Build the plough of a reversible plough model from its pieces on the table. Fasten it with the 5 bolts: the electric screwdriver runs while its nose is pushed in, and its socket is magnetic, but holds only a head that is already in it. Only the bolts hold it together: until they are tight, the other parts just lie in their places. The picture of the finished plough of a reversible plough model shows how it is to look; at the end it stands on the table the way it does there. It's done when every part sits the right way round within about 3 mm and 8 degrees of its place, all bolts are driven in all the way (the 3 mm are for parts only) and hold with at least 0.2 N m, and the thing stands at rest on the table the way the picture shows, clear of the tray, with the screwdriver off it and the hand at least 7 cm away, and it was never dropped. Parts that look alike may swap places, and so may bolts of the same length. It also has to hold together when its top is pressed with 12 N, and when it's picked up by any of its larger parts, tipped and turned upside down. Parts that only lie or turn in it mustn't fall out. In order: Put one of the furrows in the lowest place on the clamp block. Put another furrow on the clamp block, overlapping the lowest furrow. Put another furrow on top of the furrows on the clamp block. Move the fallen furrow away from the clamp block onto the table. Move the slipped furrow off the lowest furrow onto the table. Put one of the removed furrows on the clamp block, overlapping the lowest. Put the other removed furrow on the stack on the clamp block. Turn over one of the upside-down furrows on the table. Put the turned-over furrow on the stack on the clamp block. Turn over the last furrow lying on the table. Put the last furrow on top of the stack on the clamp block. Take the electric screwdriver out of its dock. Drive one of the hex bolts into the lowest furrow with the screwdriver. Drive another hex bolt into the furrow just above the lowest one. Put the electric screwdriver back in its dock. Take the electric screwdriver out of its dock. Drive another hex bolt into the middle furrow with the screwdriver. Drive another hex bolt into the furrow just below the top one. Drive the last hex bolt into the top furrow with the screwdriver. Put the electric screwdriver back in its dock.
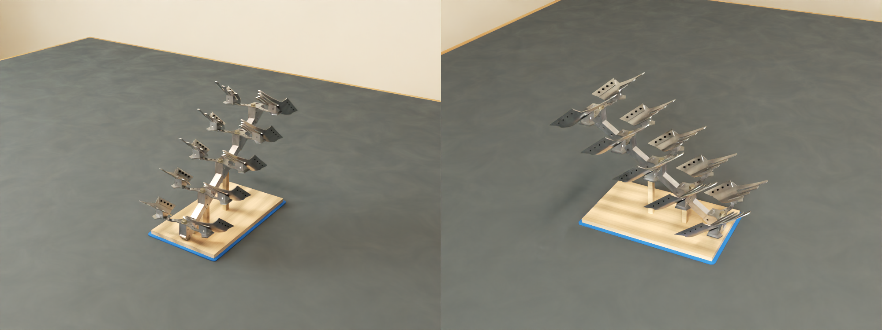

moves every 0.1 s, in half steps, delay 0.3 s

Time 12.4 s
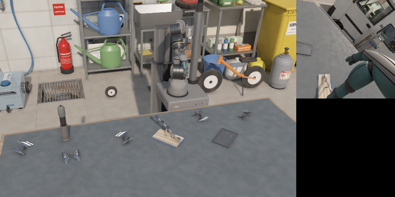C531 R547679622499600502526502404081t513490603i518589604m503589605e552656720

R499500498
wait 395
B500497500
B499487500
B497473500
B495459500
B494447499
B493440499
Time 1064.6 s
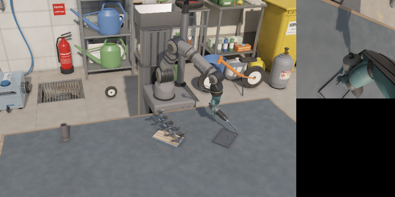C531 R594740611483582445545556569003t513528603i518546605m503541603e542662672

R528474494529538492500
R528474494529538492500
R528472494529538492500
R528474496529538494500t499503499
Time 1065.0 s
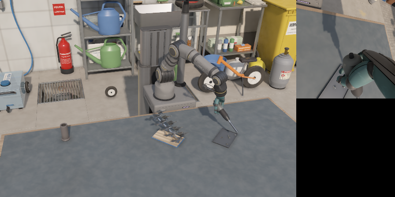C531 R599737612476590463561543566003t513528603i518545604m503541603e544666666

R528472496529538494500
R526472497528538494500
R526472495527538493500
R523470494527538493500
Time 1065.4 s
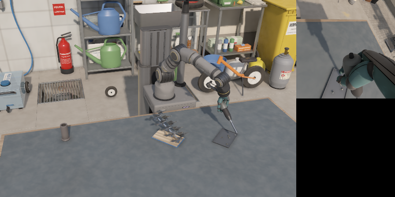C531 R603733612474595483576531558003t513528603i518545604m503541603e546670660

R523470494529538492500t500503500
R523470494529538492500
R526470495529538492500
R526472495529538492500t500504499
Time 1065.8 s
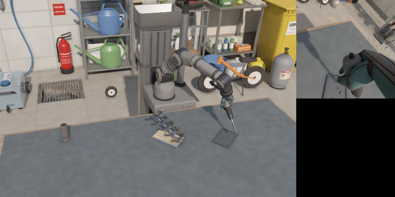C531 R608729612475597504587520545003t513528603i518545604m503541603e548674656

R524472496529540492500
R523472494527540493500
R522472496527538493500
R522472498528538494500
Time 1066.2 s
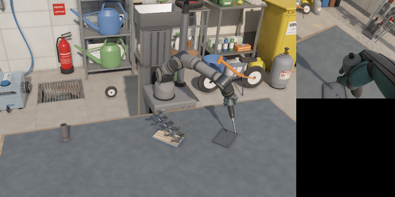C531 R612725612482595524595511528004t513527604i518545604m503541603e549677653

R522474498529538494500
R524476497529538494500
R524478496529538492500
R524478496529538492500
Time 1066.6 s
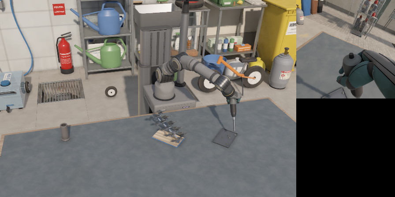C531 R617721612492591541600505508003t513528603i518545604m503541603e548678652

R522480496529538492500
R522480498527538493500
R522482498528540494500
R522482498528540494500
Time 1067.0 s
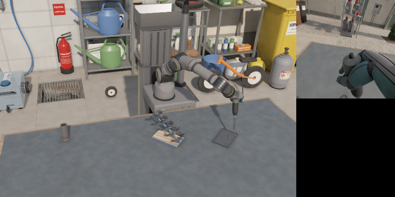C531 R621717612505583556599502488003t513528603i518545604m503541603e547678651

R520484499529540494500i499497499
R520486499527538493500
R520494499527536493500
R518502499525534493500t501503499i500497499
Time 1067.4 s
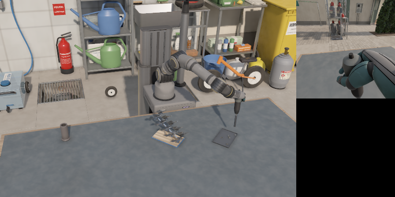C531 R626714612521573565594502467003t513528603i518545604m503541603e545676653

R516520500521528494500
R511538501515522496500
R506554500
R500562500
